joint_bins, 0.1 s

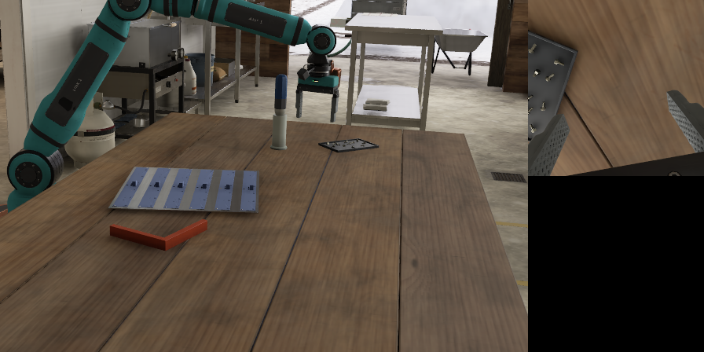R joints 2 26 79 0 76 -67, 903 -30 74, -1 1 -100, -90 43 1, 96. Base. Camera 667 -2103 502, 4 96 -29, 100 -3 3

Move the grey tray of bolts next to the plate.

130 132 122 128 130 140 231 128 128 128
